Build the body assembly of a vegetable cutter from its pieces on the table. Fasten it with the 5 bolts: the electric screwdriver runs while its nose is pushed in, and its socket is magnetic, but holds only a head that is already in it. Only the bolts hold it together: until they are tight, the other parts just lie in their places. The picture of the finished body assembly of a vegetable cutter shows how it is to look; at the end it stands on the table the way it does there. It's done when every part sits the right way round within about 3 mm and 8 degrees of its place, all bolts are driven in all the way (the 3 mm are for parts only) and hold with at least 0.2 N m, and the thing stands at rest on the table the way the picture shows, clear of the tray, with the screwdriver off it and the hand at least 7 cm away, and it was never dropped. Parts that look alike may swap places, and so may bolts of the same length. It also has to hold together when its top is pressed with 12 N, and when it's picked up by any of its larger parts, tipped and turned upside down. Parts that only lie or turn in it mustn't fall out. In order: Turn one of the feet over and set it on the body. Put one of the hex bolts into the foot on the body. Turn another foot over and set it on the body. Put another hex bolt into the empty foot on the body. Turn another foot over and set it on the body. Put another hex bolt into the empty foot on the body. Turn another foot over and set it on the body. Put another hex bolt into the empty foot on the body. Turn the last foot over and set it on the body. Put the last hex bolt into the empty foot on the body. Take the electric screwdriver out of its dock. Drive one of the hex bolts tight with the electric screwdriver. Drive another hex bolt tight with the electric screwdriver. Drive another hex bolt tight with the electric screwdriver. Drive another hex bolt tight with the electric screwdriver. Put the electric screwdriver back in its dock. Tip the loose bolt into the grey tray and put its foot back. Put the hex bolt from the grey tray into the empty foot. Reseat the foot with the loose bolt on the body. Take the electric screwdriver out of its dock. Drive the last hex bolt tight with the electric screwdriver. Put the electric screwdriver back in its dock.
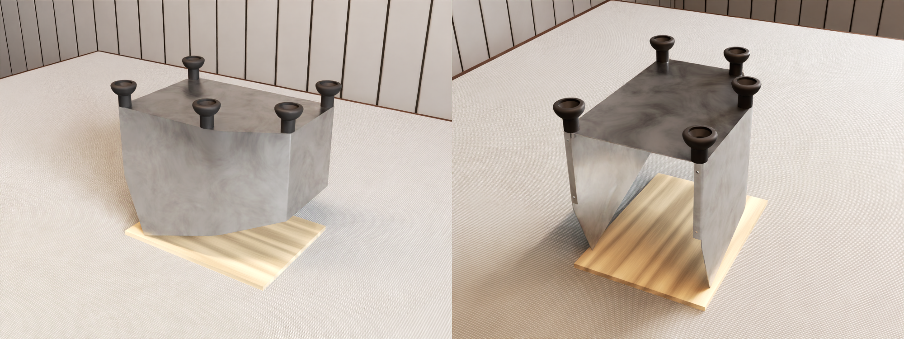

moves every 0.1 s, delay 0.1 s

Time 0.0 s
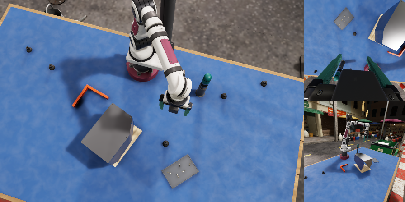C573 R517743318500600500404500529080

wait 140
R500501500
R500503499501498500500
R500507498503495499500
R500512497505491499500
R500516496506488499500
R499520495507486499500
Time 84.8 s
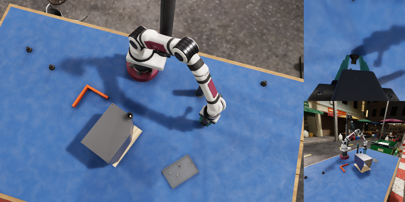C573 R557819322496600493419500558030

R479500479485506511500
R478500480485507512500
R478501481486507513500
R478500481486506513500
R477500482486506513500
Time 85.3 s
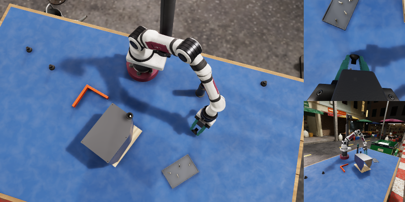C573 R546819312473592471426500567030

R476500483486507513500
R476500483487507513500
R476500484487506513500
R477501485488506513500
R481503487489506512500
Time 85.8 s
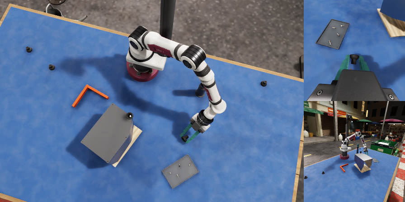C573 R533819303450575456434500575030

R484506490491504510500
R490507493494502507500
R495507496497502504500
R498505499
R499503500499500500514
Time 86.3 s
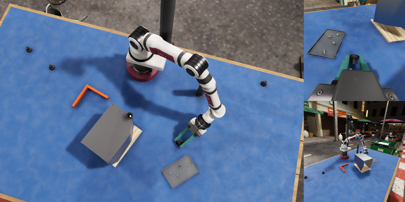C573 R527823299438562453439500580030

R499502500499500500512
R500501500500500500500
hold
hold
hold
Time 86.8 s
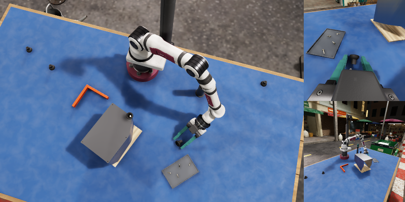C573 R527823299438562452439500579044

hold
hold
hold
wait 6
R500500500501500499500
R500500499502500498500
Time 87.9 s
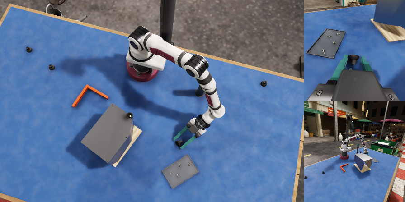C573 R527823299438562452439500579042

R499500499503500496500
R499500499505500493500
R499500499508500489500
R499501500511500487500
R499501500512500486500
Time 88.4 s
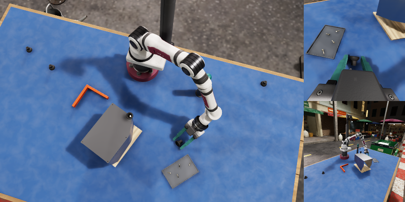C573 R527823299447574459439501579042

R499501500511500486500
R499501500511500486500
R500501500512500485500
R500500500512500485500
R500500500512500485500
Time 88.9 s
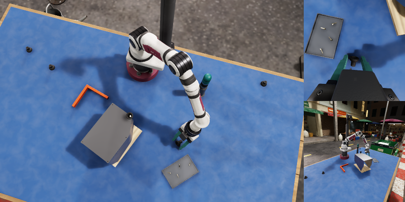C573 R526823299470593477439500579042

R500501500512500486500
R500501500512500486500
R501500501511500485500
R502500501511500485500
R502500501512500485500
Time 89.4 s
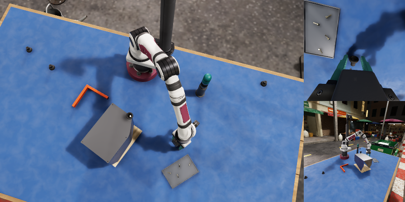C573 R526823299496600497439500580042

R501500501512500485500
R501500501512500485500
R501499501512500485500
R501499501511500485500
R501500500511500485500
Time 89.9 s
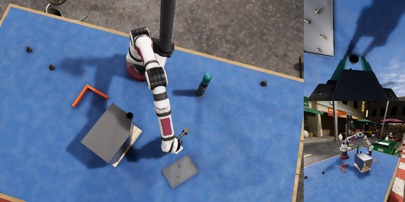C573 R527823299524595518440500580042

R501500500512500485500
R501499501512500485500
R501499501511500485500
R501500501511500486500
R500500501510500487500
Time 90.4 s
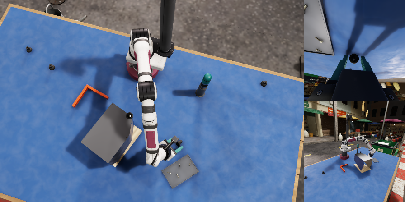C573 R527822299548579537439500580042

R500500500509500488500
R501500500507500491500
R501500500504500494500
R500500500502501497500
hold
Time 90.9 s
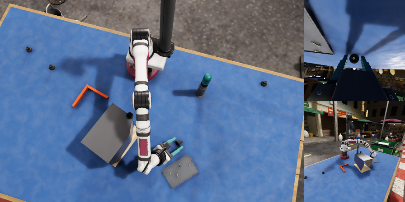C573 R527822299561565546439500579042

hold
hold
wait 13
R501500500500501500500
R501500500500502500500
R501500501500503500500
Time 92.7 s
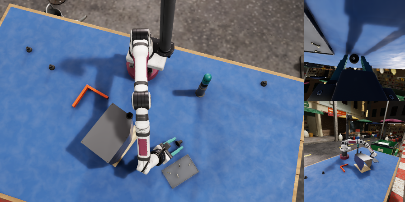C573 R527822299561564545441500580042

R501500501500504500500
R501500500500503500494
hold
R500500500500500500494
hold
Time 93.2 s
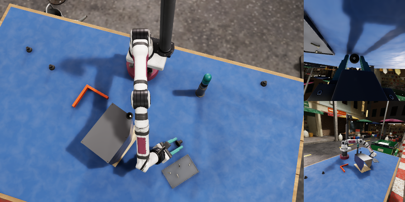C573 R528822299564564543444500583032

R500500500500500500494
hold
hold
hold
R500500500500500500494
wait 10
R500498501
R500496501
R498491500499500501500
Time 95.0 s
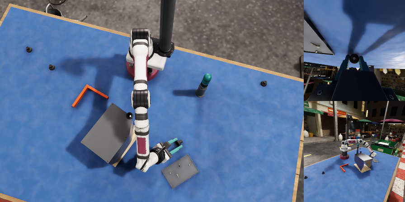C573 R528822300564564543444500583030

R495486500499500503500
R489481499497500506500
R483478498494500509500
R478476496492500512500
R474476494492500514500
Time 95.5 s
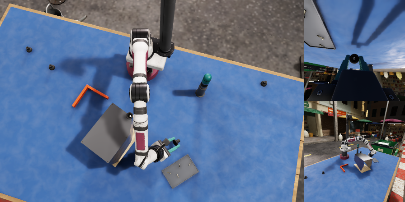C573 R523814299558572538445500584030

R472475493491500515500
R471475493490500515500
R471475494491500516500
R470474496491500516500
R470474498490500516500
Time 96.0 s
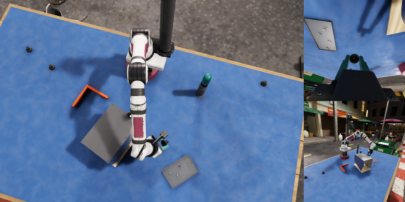C573 R509800296537590523446500584030

R470474498490500516500
R469474499491500516500
R469474500491501516500
R469474500491501517500
R468473500490500517500
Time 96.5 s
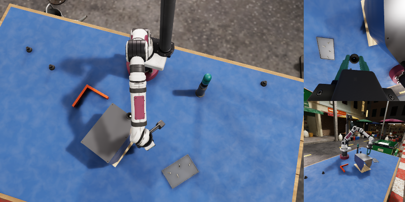C573 R493787296510599506447501585030

R468473501490500516500
R469473502491501516500
R471477503491501516500
R473483504492501515500
R478491503494501512500
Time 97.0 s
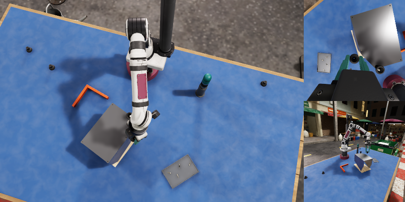C573 R476773297481597488447501585030

R484498502495500509500
R490501502497500506500
R495503502499500503500
hold
R500501500
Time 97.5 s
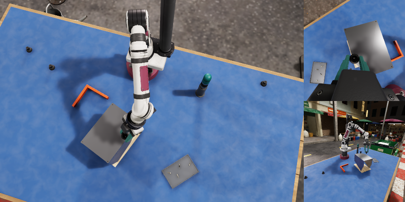C573 R469772299468593481448499585030

hold
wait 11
R500501500
R500503500
R500505500
R500507500
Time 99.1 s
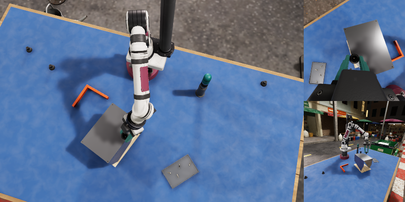C573 R469773299468593481448499585030

R500507501
R500507501
R500506500
R500504500
R500502500
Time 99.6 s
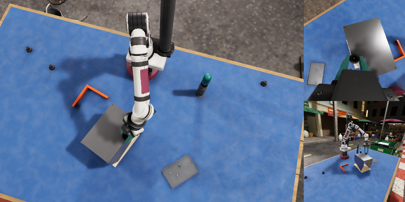C573 R469776299468593481448499585030

R500501500499500500514
R500501500499500500512
R500501500500500500500
hold
hold
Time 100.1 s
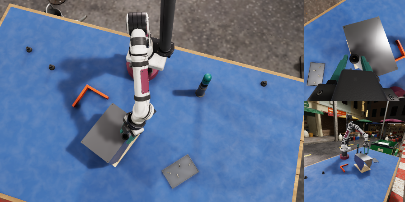C573 R469777299467593480448500585042

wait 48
R500498500
R500495499
R502491498500501500500
R505487496501503499500
R512486492501506498500
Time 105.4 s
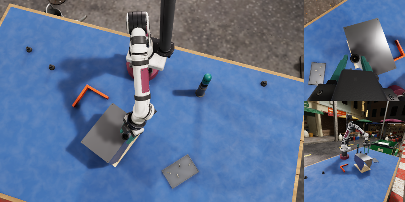C573 R469774298467593481449500586042

R519488487502509496480
R526498483502512495500
R531510481502514494500
R533521480502514493500
R533530480502515492500
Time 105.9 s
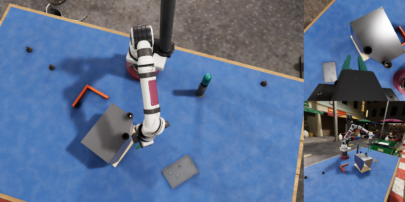C573 R482773290472596491468500595022

R533536480501515492500
R533539479500514492500
R533540478500514492500
R532541478500515492500
R532541479499515492500
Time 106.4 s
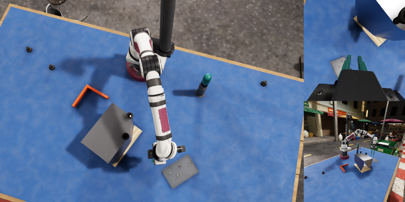C573 R500792278484599500495499600022

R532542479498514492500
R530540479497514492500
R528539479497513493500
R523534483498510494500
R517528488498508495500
